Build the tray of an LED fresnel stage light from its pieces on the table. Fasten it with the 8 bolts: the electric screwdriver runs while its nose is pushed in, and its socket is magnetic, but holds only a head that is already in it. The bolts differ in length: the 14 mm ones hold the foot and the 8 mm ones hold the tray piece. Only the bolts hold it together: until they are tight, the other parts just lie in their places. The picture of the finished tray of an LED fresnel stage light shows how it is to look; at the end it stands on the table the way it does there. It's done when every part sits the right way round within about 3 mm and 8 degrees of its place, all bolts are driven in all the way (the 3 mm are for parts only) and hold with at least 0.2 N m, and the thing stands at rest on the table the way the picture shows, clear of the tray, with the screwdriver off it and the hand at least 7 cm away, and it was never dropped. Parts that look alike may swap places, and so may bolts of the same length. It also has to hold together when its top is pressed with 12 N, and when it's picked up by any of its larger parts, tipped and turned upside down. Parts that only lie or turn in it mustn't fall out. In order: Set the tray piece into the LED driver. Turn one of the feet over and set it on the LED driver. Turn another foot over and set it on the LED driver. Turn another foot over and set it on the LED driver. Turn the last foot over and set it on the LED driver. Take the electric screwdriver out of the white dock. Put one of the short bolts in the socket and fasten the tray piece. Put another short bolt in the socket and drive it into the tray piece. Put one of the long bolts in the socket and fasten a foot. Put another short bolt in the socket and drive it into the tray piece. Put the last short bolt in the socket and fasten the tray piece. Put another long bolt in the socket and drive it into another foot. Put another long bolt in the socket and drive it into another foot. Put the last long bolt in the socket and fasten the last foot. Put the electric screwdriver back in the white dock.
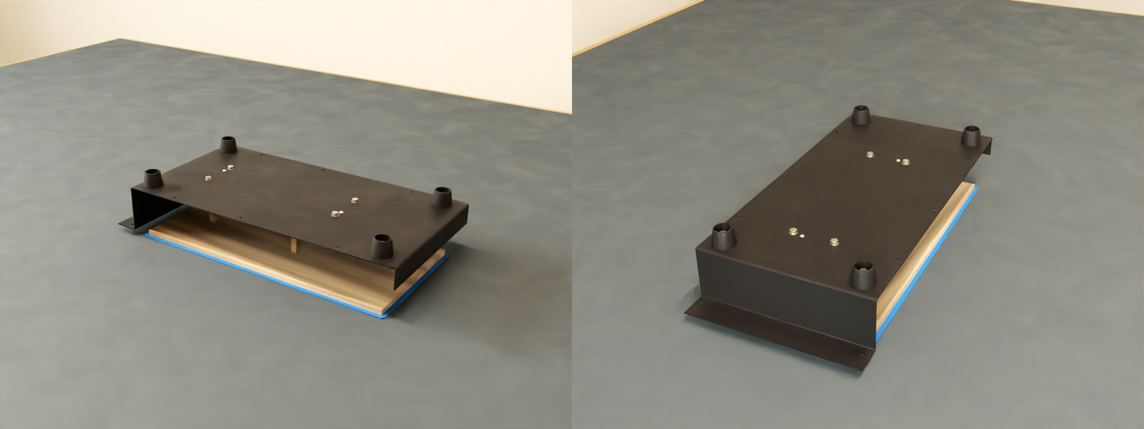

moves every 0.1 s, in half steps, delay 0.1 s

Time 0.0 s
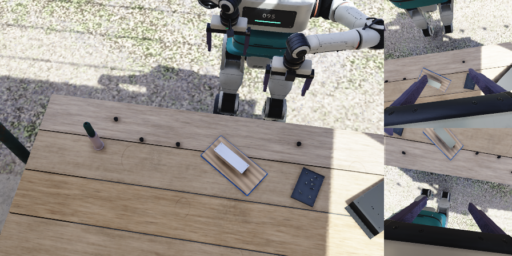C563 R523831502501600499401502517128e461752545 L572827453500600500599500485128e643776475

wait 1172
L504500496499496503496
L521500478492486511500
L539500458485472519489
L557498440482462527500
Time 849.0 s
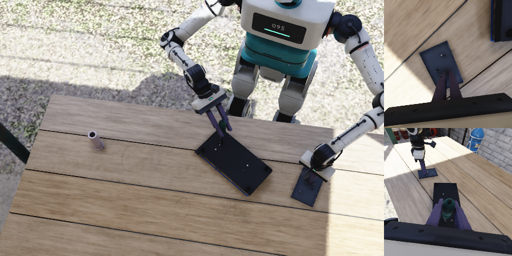C563 R521866430544568442419502441031e465851533 L607911397500600500426500567008e665830440

hold
hold
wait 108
R500510500 L500504500500498500500
R499502498 L500510500500490500500
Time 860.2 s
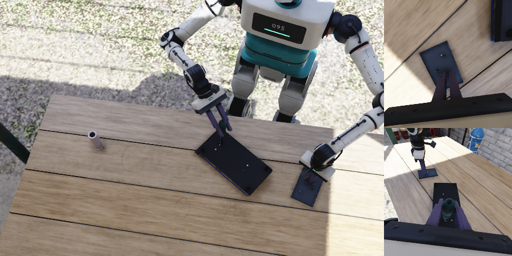C563 R521866430544568442419502441031e465851533 L607911397500600500425500566008e665830440

R499490498 L500514500500486500500
R500478500 L500516500
R500466500 L500514500500498500500
R501460502 L500510500
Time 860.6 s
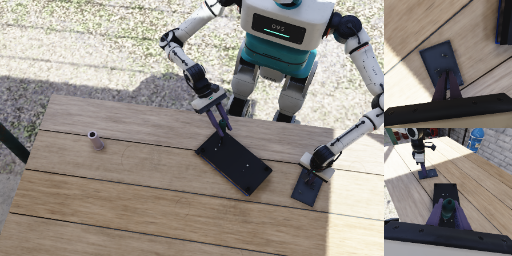C563 R521862430544569442419502441031e465850531 L607914397500600500421500562008e665831440

R501476502 L502508499
R500488500
L500502500
hold
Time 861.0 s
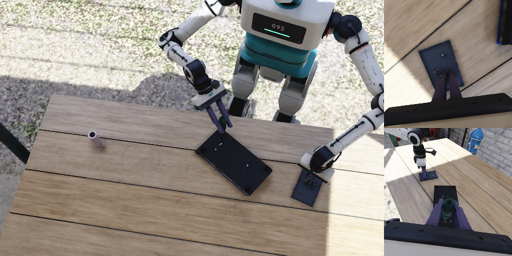C563 R521858430544569442419502441031e464848530 L607915397500600500421500561008e665831440

L500502500500500500491
hold
hold
hold
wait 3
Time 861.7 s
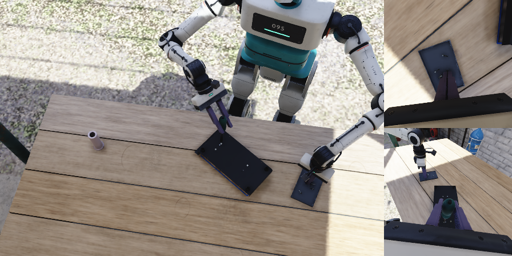C563 R521858430544569442419502441031e464848530 L607915397500600500421500561001e665831440

hold
hold
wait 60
R503496496500498500500 L498494501
R512490489500492500500 L494472505
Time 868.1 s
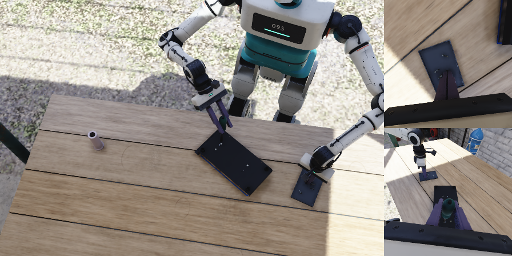C563 R521858430544569442420502441031e465848529 L607915397500600500421500561001e665831440

R521484485501486502500 L482454513494500505500
R525480483501484502500 L461456533483502520500
R527478482501482502500 L446468552475506530500
R531474478501480502500 L437474561470508533500
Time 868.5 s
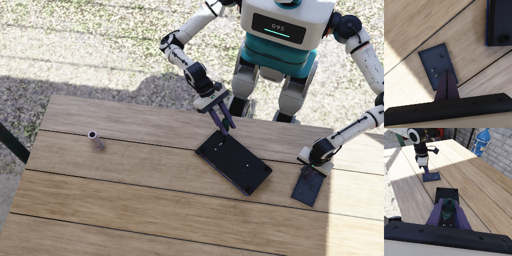C563 R526855427549570448426502432031e467845521 L601907402491599491422498563001e673829444

R534472474501478502500 L429478560469506536500
R536474473500476500500 L422478550469506536500
R534474474500476500500 L417478540469508536500
R534472474500476500500 L412478529466508535500
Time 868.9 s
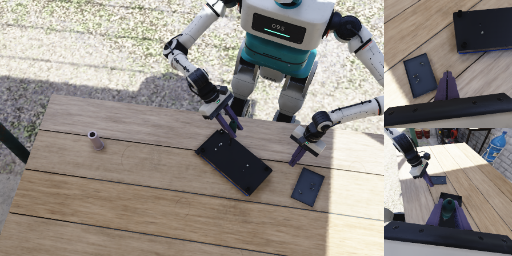C563 R532850422556570457438502422031e471841512 L588903413468590471426495567001e680830448

R532472475497476499500 L407478520464506536500
R529476478497476499500 L404476510464506536500
R527480482499476498500 L403474502463506534500
R525484483499478498500 L404474497463504534500
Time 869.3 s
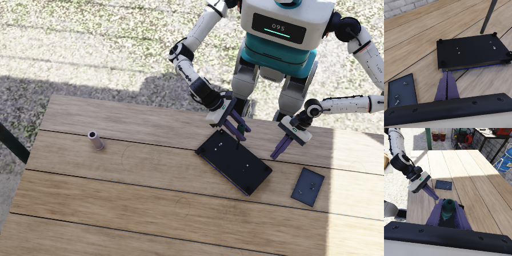C563 R540844416565570469456502410031e479834500 L565898417443566451431495572001e675844452

R521490485497482499500 L408476490465502533500
R514500488497488499500 L416480489470502529500
R507510492499494498500 L427484488471502523500
R504516494 L441488489478500518500
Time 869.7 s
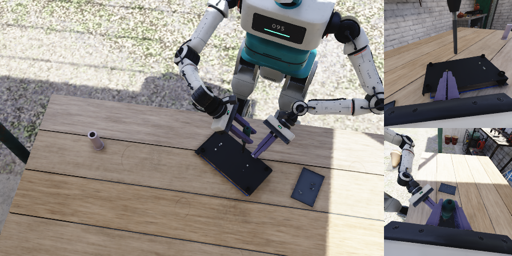C563 R544844414569569477467501406031e484831496 L545893416430538440434497575001e665859457

R503516496 L459492494484500513500
R501508497 L482496496
L496500497
L501500497
